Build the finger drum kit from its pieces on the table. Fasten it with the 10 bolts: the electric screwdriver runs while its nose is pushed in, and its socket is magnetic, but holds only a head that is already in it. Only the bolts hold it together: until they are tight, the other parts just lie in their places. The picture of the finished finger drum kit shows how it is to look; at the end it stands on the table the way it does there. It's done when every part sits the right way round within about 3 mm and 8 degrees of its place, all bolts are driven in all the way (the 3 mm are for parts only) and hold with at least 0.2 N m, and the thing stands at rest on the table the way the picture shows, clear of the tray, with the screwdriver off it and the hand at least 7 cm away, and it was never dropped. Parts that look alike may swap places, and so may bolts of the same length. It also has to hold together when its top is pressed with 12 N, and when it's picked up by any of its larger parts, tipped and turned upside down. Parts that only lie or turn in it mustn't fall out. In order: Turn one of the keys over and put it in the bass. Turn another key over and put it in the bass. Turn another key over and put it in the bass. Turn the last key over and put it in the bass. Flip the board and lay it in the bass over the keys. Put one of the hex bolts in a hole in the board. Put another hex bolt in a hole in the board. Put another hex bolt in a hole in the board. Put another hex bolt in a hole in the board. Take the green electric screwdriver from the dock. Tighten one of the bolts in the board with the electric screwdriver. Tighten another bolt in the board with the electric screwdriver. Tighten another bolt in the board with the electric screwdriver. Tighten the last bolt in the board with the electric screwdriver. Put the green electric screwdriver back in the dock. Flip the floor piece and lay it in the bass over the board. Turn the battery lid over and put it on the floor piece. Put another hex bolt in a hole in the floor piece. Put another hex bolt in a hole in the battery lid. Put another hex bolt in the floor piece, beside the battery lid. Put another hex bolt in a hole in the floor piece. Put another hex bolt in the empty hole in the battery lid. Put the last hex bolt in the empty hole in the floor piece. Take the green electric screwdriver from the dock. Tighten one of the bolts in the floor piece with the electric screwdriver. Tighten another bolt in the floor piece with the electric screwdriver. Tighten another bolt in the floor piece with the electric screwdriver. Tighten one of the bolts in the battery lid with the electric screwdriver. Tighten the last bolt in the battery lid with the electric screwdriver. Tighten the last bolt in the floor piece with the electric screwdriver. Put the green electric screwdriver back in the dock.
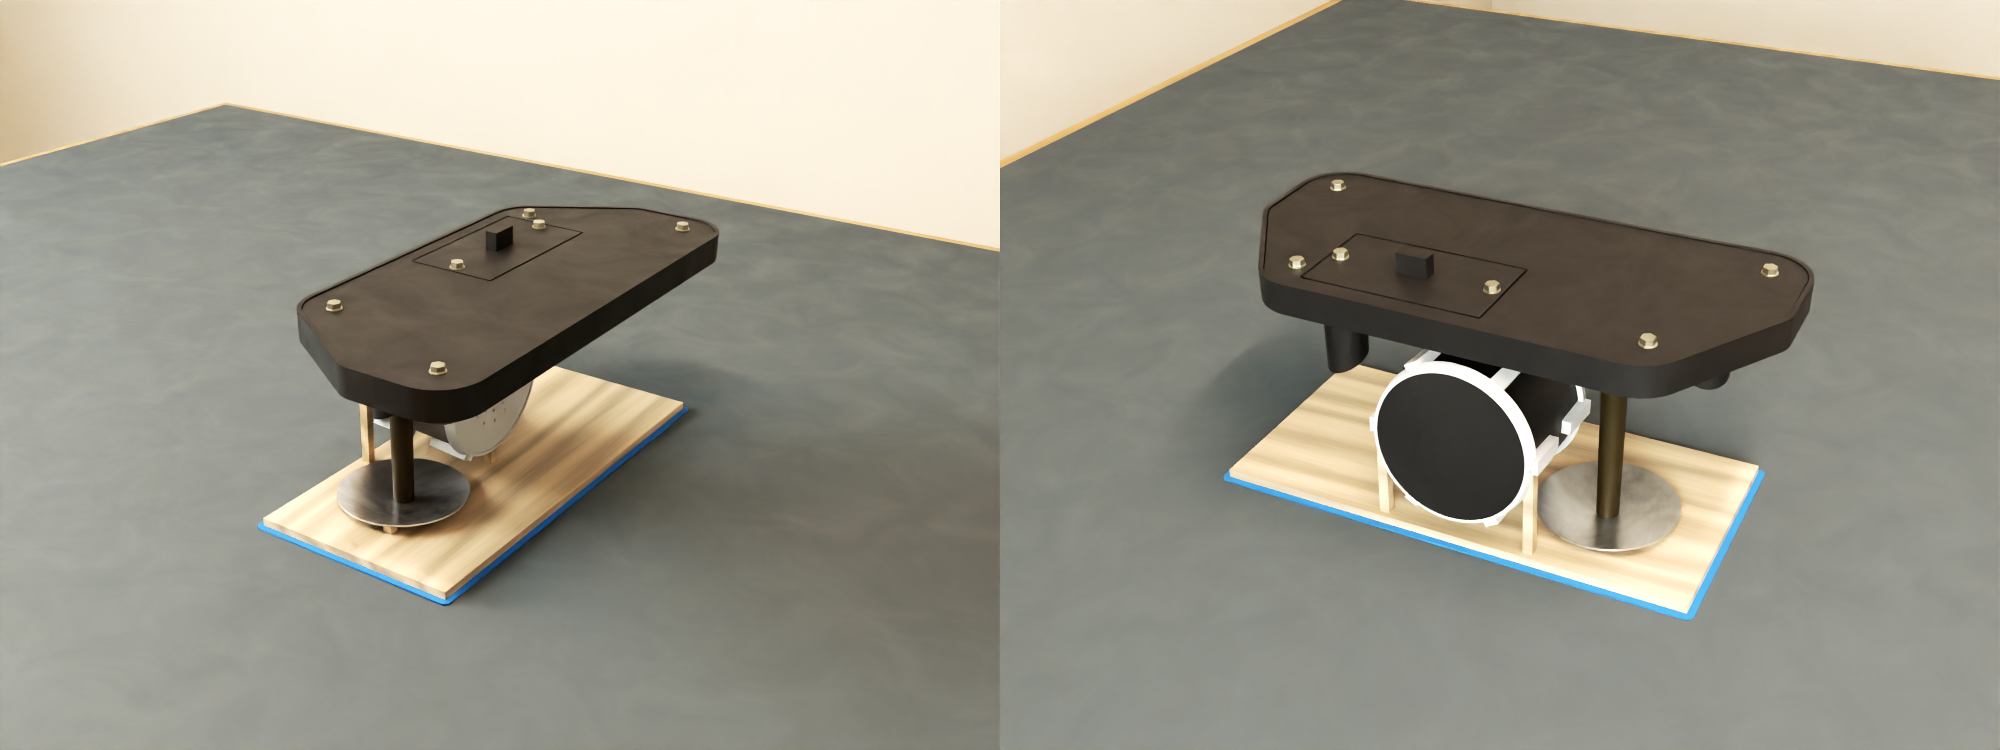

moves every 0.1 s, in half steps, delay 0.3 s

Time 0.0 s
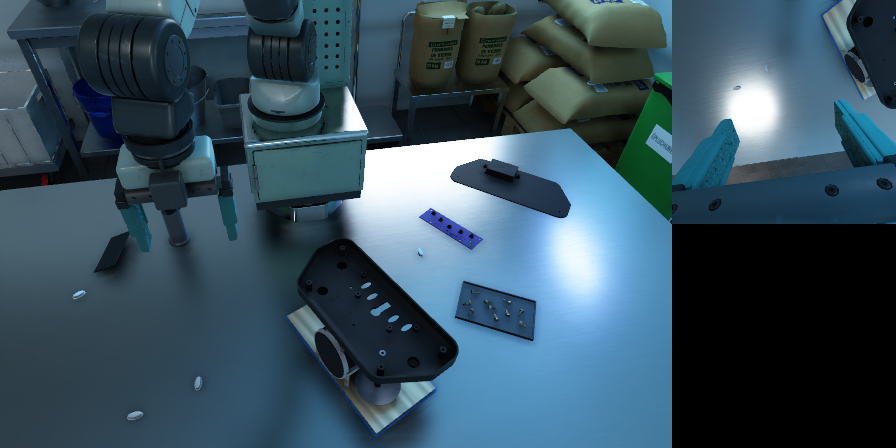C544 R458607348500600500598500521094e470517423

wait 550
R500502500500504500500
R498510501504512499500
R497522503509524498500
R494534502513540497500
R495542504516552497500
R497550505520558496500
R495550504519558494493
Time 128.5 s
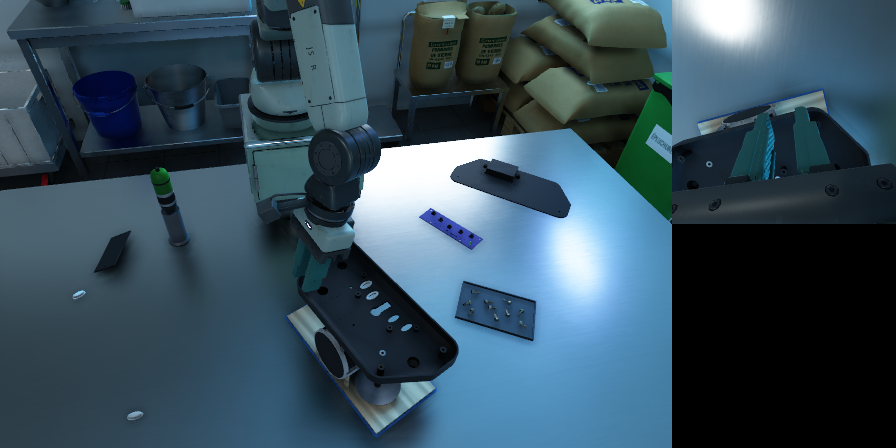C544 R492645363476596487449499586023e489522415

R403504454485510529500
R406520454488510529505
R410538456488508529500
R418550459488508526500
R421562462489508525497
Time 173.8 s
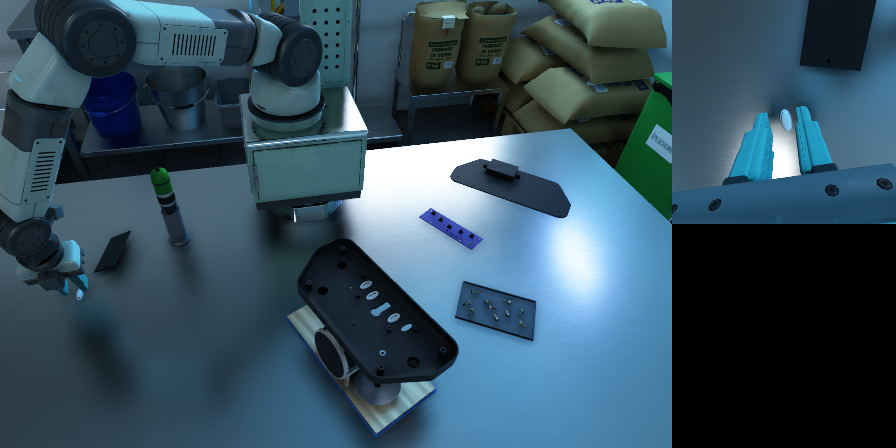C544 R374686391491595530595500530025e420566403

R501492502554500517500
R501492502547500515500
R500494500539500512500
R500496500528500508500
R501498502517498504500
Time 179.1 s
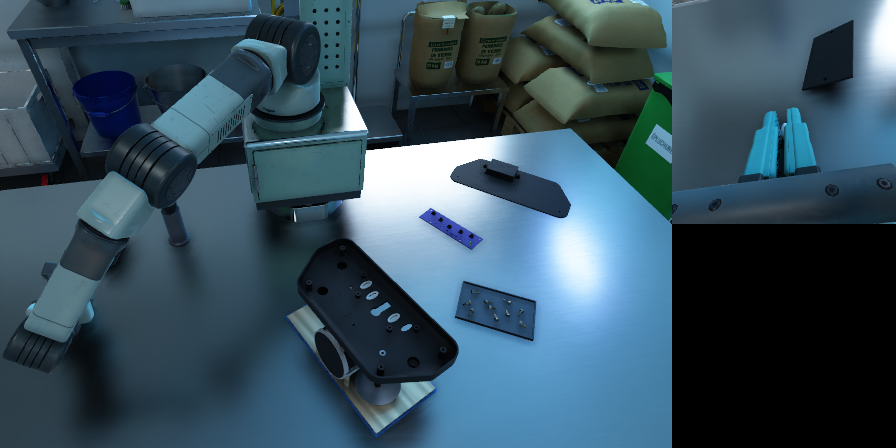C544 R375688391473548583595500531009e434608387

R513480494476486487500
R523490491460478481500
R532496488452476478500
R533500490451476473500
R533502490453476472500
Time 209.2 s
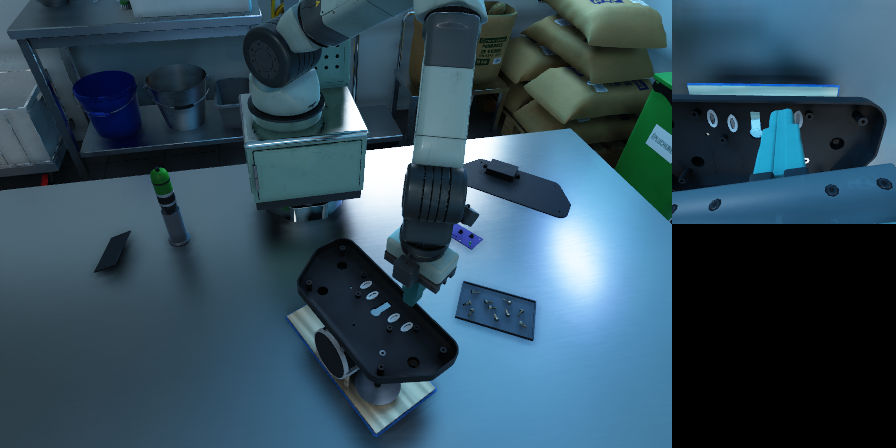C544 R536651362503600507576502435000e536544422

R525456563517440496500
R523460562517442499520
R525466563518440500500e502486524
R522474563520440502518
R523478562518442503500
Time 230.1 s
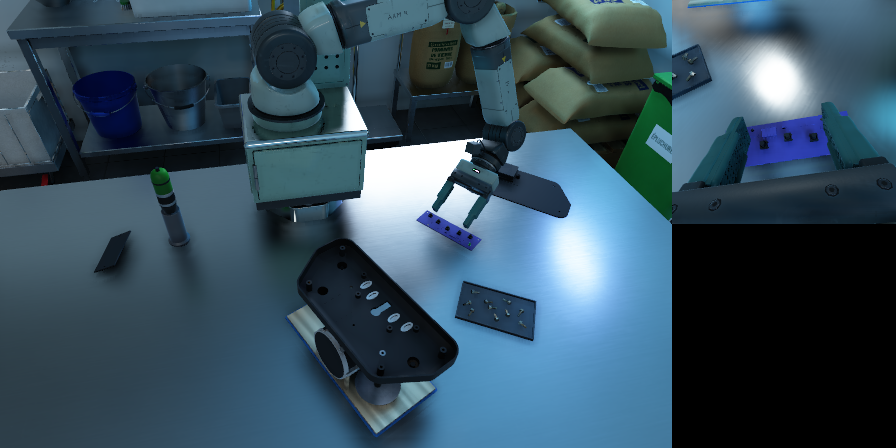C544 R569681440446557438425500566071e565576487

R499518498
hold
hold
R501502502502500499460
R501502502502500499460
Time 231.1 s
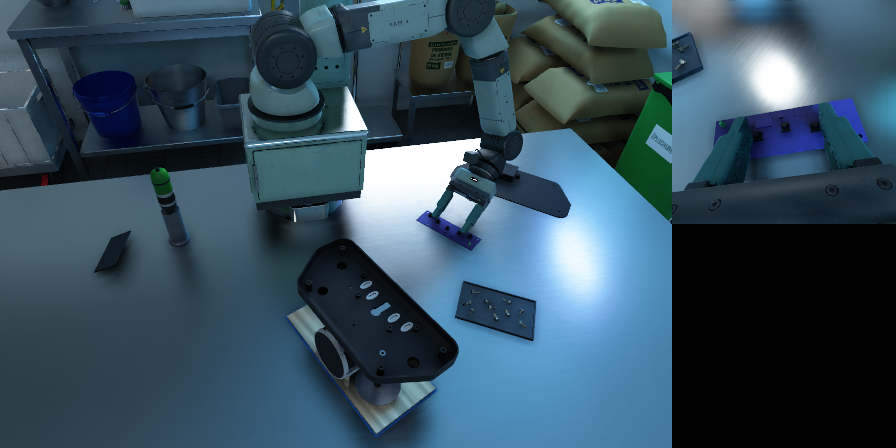C544 R570688440446556438425500566066e566582487

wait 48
R500500500
R500490500
R500480500503500497500
R503478500515504484500
R506482498529508470500
R509482498539510462500
R512482498543512458500
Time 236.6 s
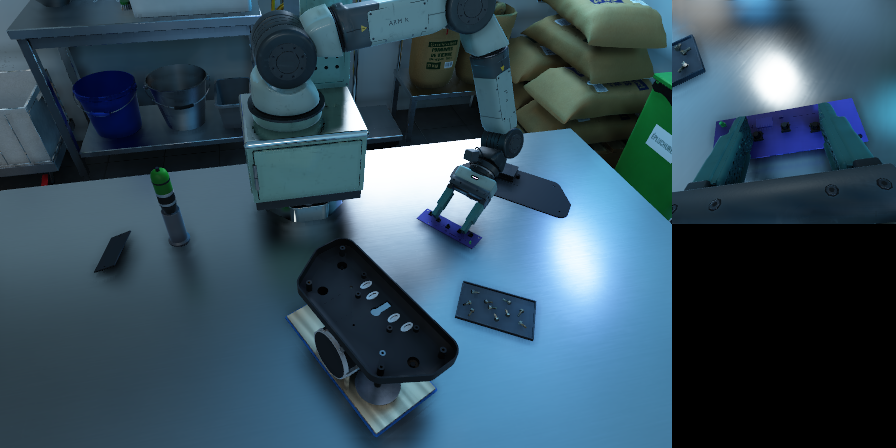C544 R570686440446557438425500566065e566580487

R514486501543512455500
R514490501543512455500
R514494501542510454500
R514496501541510452500
R516500500541512452500
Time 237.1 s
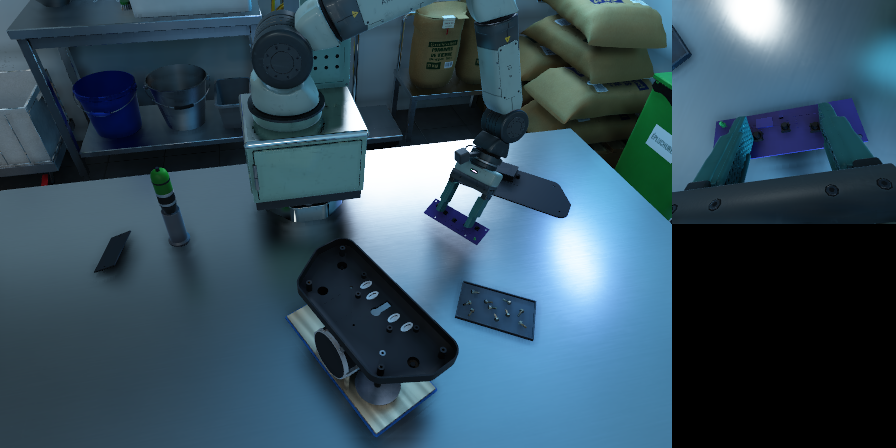C544 R572681440467589467431502573065e559555469

R517504499539512451500
R516506497537510450500
R516508497537510450500
R517512496537510448500
R519516497535512449500
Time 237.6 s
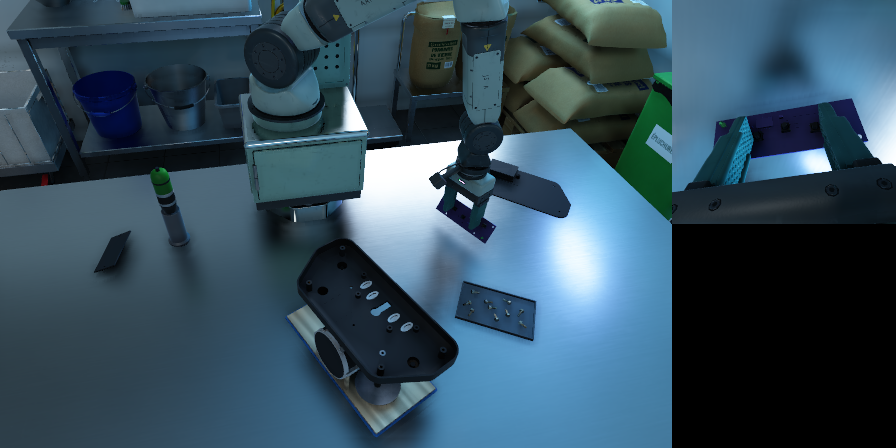C544 R576681440505600502439501579065e546545436

R516516497534512450500
R513514494529510454500
R509518495520506468500
R506524498511504482500
R503518500
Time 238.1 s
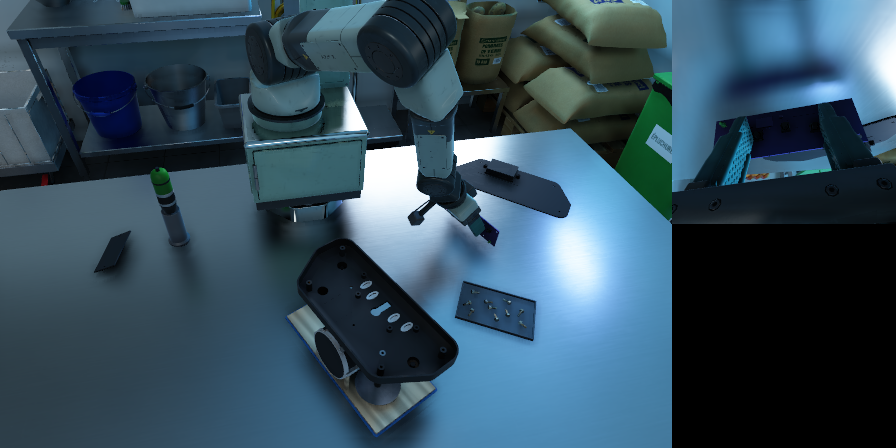C544 R581684439553579531449501586065e523565394

hold
hold
hold
hold
hold
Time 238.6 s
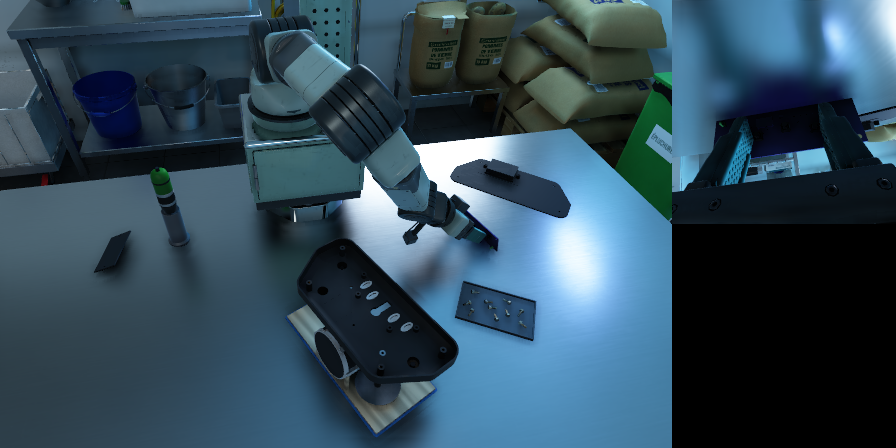C544 R582687438566566536452500588065e510582383

R500502500500500500514
R500502500500500500504
hold
hold
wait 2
R495500497
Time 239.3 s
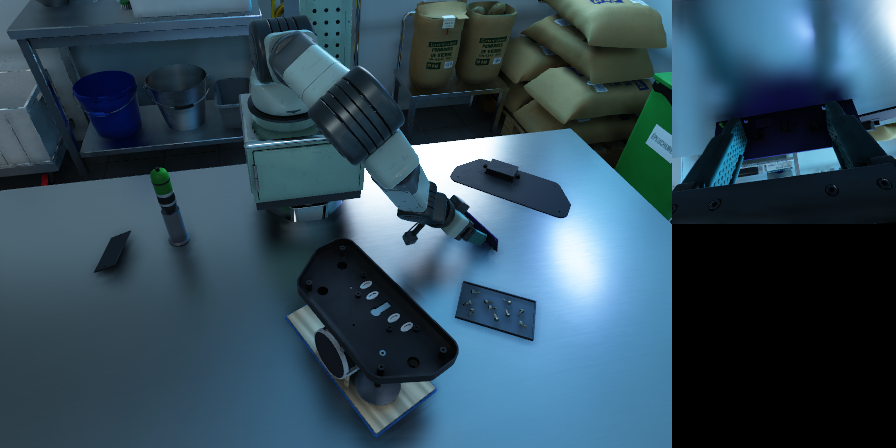C544 R582687438566566536452500588077e510583383

R482500491
R471502485
R465500480
R463500479
R469500485
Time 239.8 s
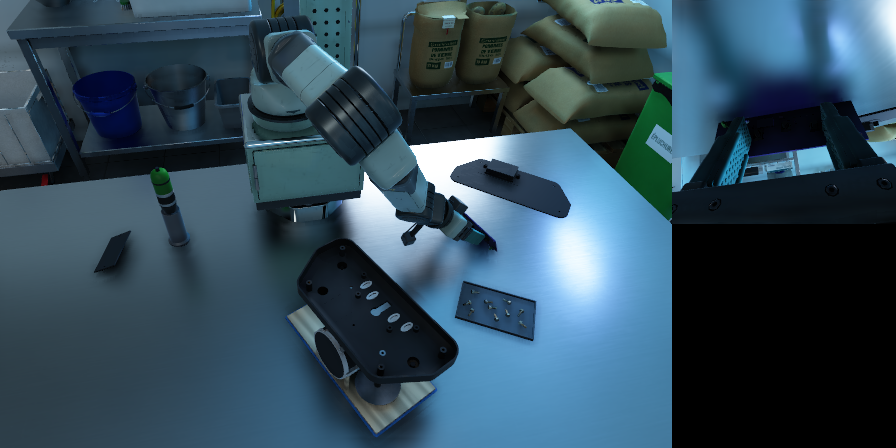C544 R581688437566566536452500588069e508583382

R479500491
hold
hold
hold
hold
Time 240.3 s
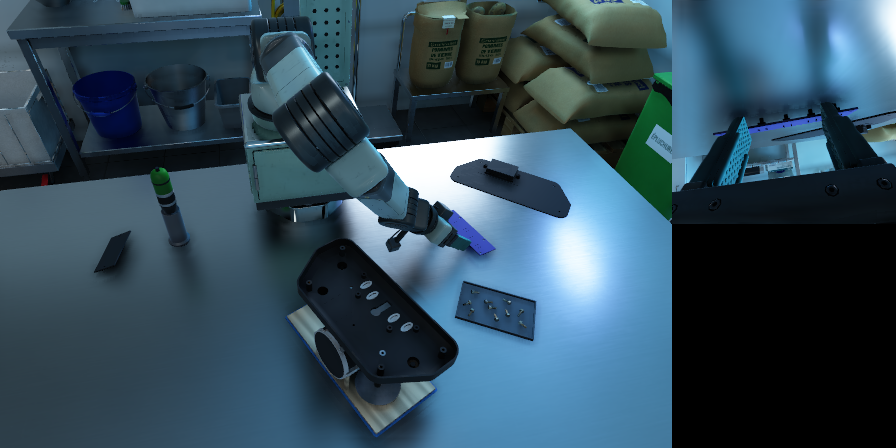C544 R572688433566566536452500588069e498583379

hold
hold
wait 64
R500496500
R499488498
R501484502496492501500
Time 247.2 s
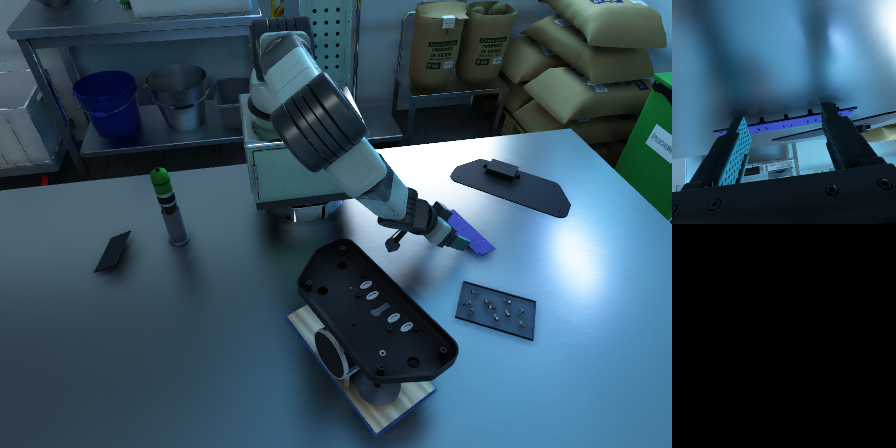C544 R572688433566566536452500588069e498583379

R504488505485476504500
R506494508477462507503
R508498509472456508500
R509500508471452509500
R508498506471452509495
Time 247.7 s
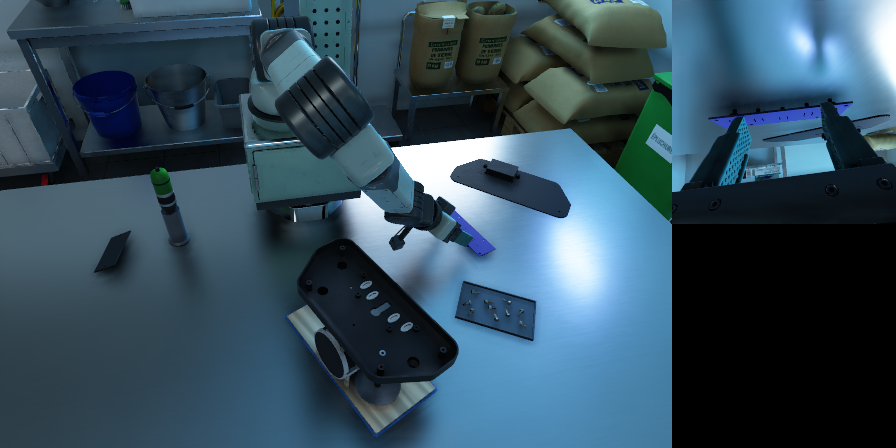C544 R573685433562569538445503584069e499579380

R507498505471452509500
R508498506471452509500
R510500505470452507500
R508498504468452509500e562466545
R505498503469454510500
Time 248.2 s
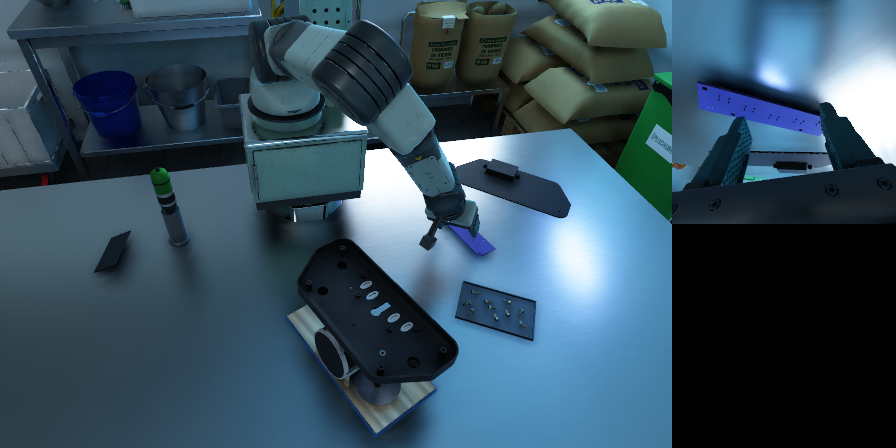C544 R575685435536585539412517545067e511570387

R508498504471454509500
R510498502471452509497
R510498502471452509500
R511498501470452507507
R510496499472456508500
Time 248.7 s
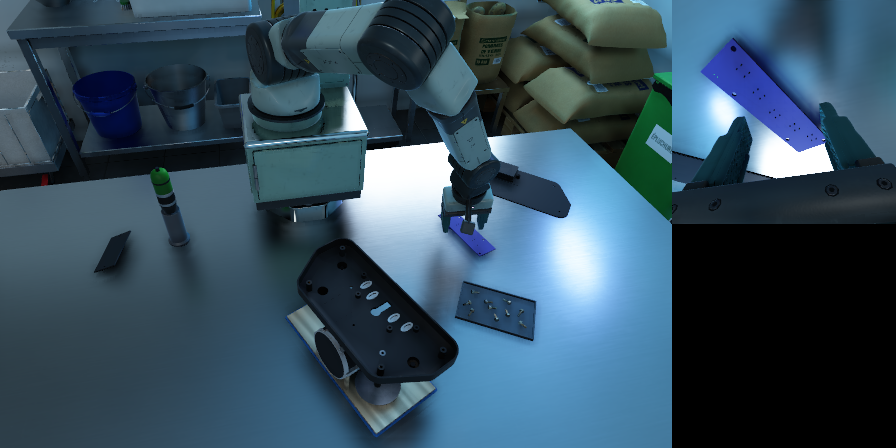C544 R577684436514596525401515497067e525563397

R507496499475464508500
R504498499483476504500
R504498499490484503500
hold
hold
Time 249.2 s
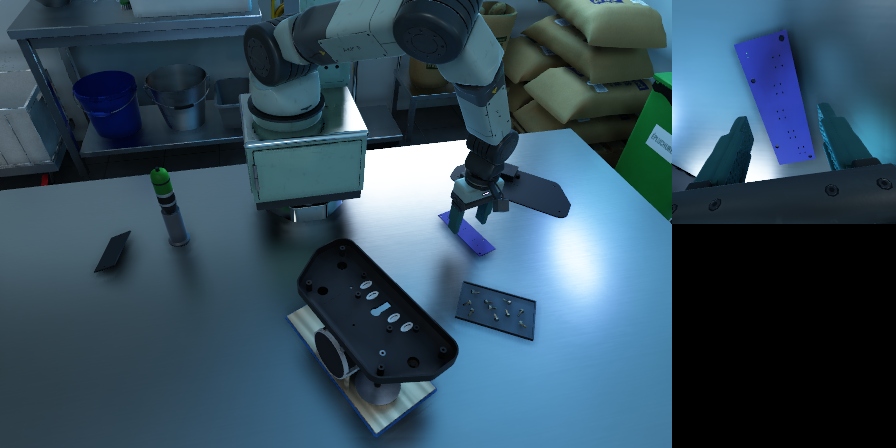C544 R579683436501600503410502457064e537559409

hold
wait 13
R500504500
R500510500
R501518502
R501522502499500498500
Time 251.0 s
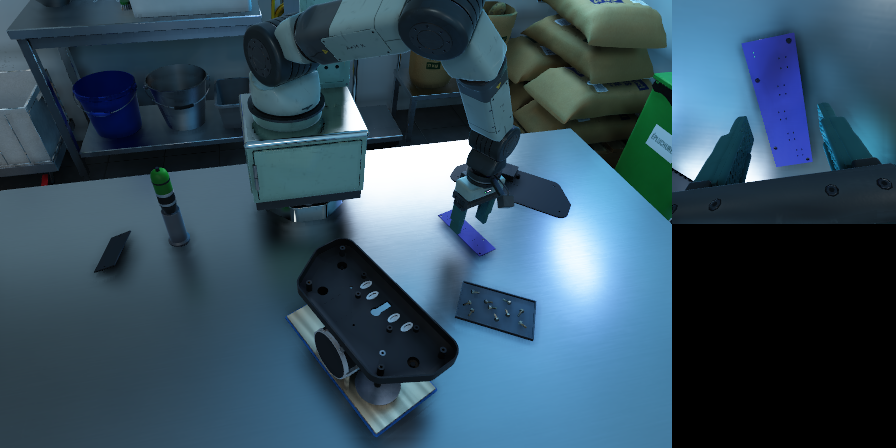C544 R580683436500600500412500453064e539558412

R500520500
R498518501
R500514500
hold
hold
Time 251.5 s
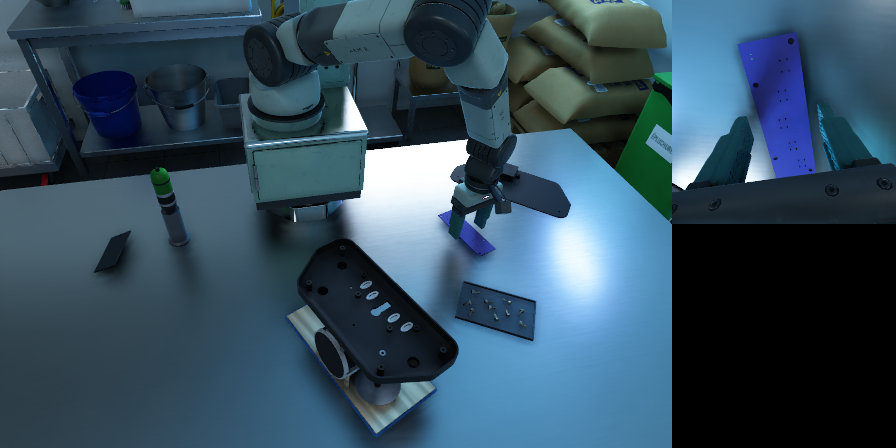C544 R580688436501600499412500452064e541561413

R500500500500500500460
R500500500500500500460
R500500500500500500460
hold
R500500500500500500460
R500500500500500500490
R500500500500500500490
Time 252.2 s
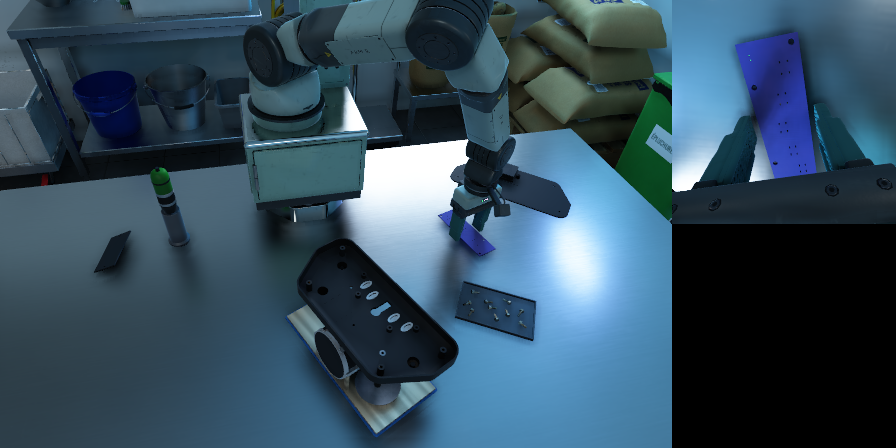C544 R580690436501600499412500453051e542562413

R500500500500500500490
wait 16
R500496500
R499480498
R496460495500504500500
R489440478500522500500
R482426460500542500500
R474422448500556500500
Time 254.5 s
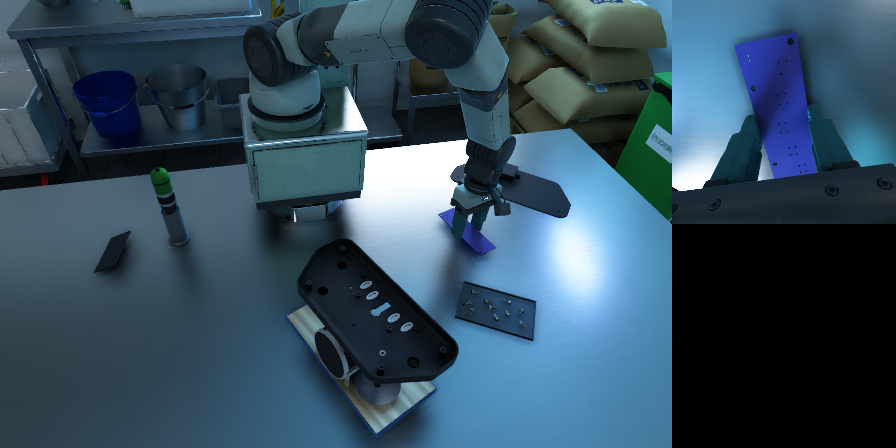C544 R580688436501600499412500453046e542561413

R475426445501560502500
R474428441501562502500
R469432439500562500500
R466442442500560500500
R466452445501560502500
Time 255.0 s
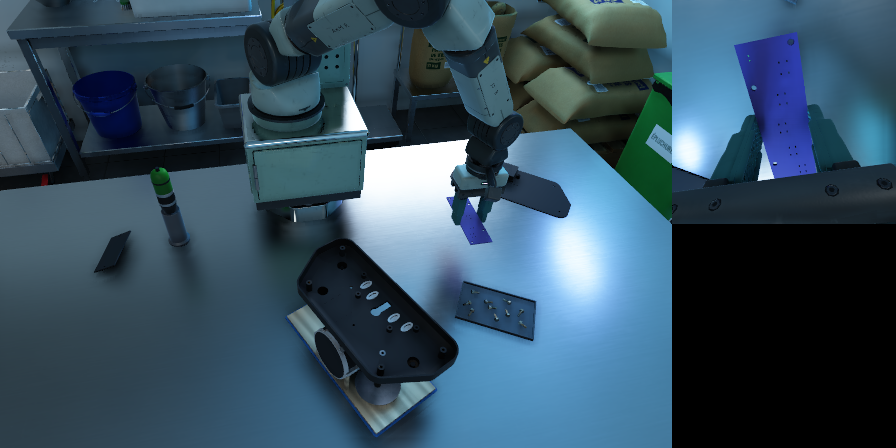C544 R575669426501600499401501490046e528545411

R466460445500562500500
R466466448500560500500
R462474446500560500500
R459482446500562500500
R458490447500562500500
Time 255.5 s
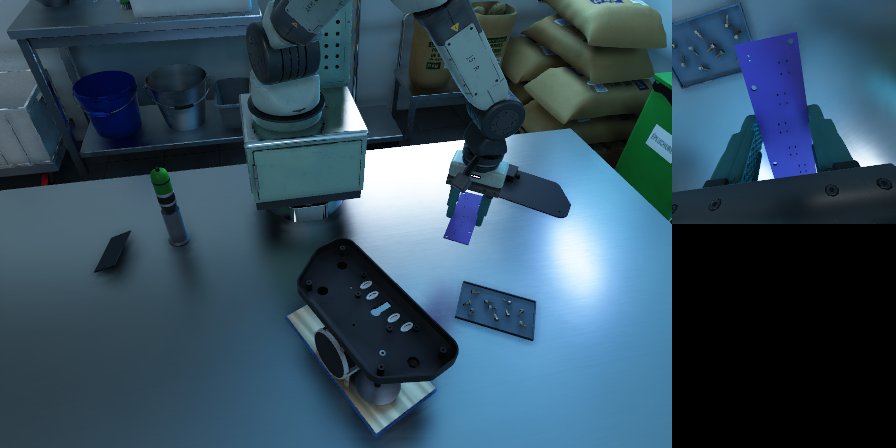C544 R566654410500600499411501547046e513533411

R456494448500560500500
R453498451500560500500
R453500451500562500500
R454502452500562500500
R453502451500562500500
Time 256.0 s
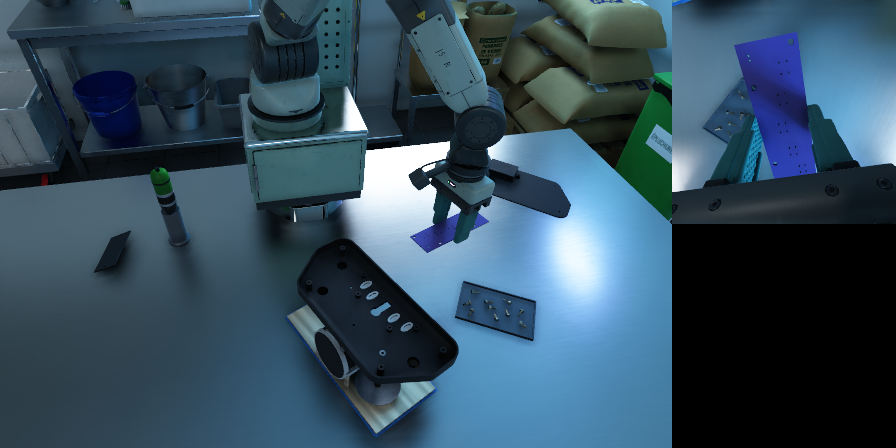C544 R556649397500600499447501585046e504529412

R453502454500560500500
R454500455500560500500
R454504455500562500500
R454508455500560500500
R452508456500560500500
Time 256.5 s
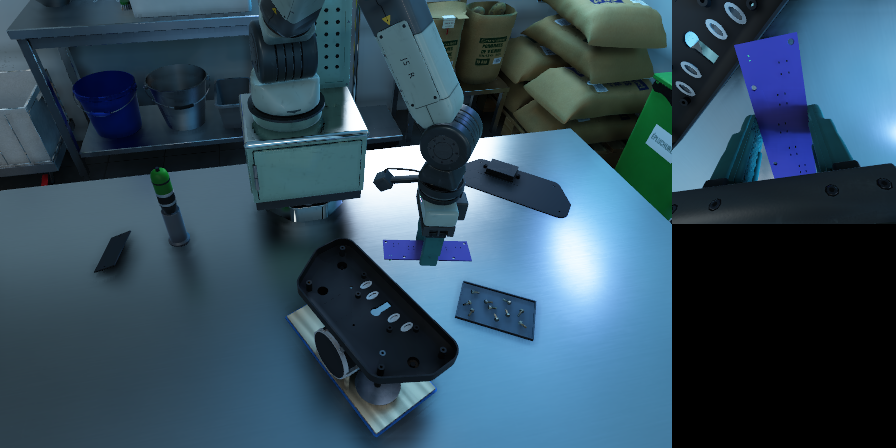C544 R542650383500600500508500600046e499528411

R454508458500560500500e484508487
R455508459500558500500
R459508467500552500500
R473512478498534501500
R487518488498518501500
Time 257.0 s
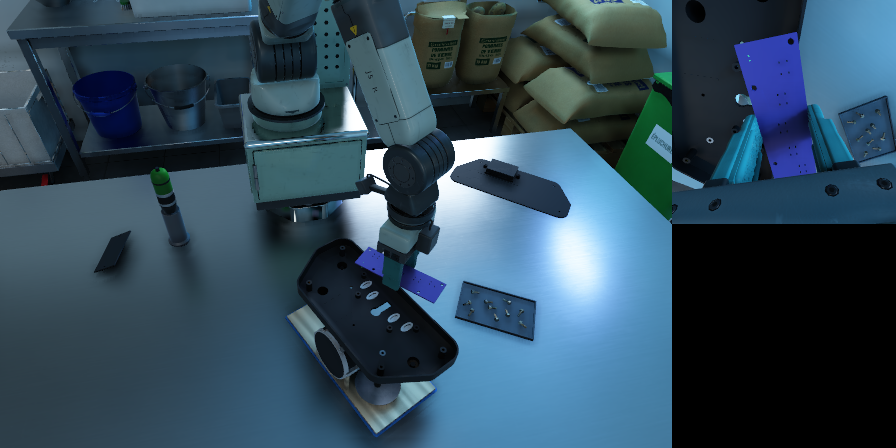C544 R530651371500600500561500579046e496529409

R496512495
R499504498500502500500
hold
hold
hold
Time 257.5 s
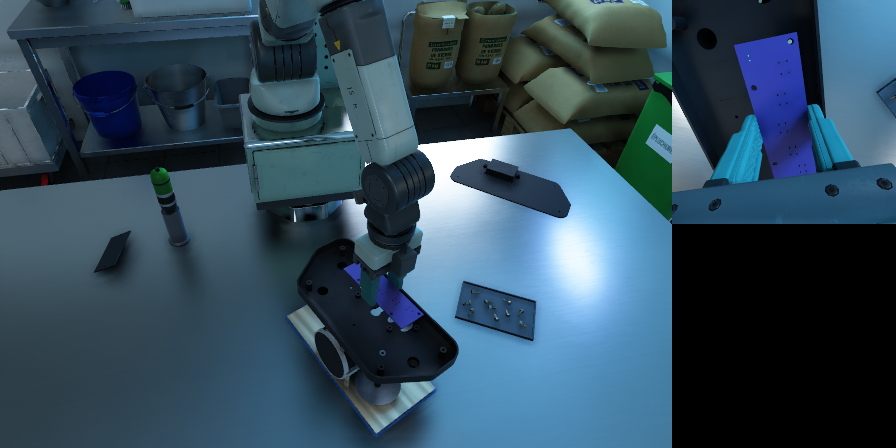C544 R523655365499600499581501559046e495531406

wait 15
R500508500502500499500
R500516500
R502522499503500497500
R502524499503502497500
R502524499
R502518499502500499500
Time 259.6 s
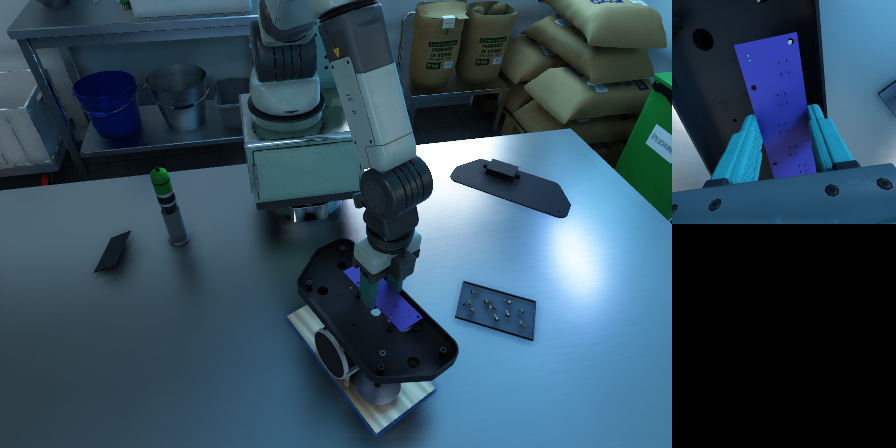C544 R523657365500600500581500559046e495532405

R502512499
hold
hold
hold
hold
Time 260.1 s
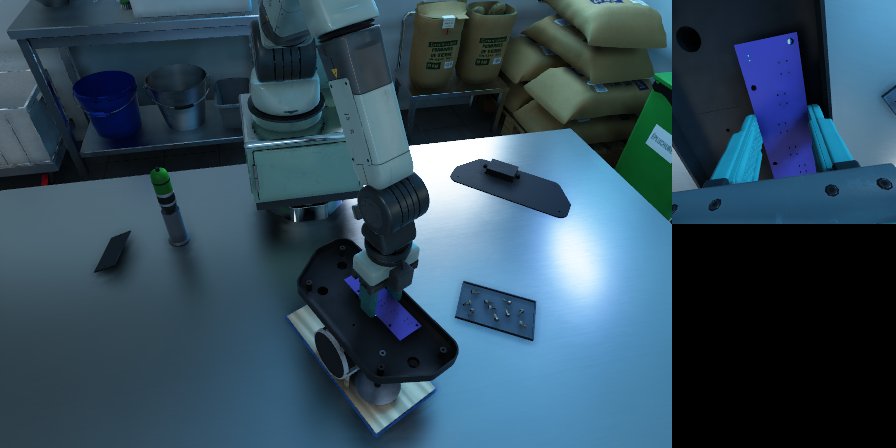C544 R524662365501600503581497558046e495536401

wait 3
R500502503
R500504503
R500506500
R500508500
R500500500
hold
hold
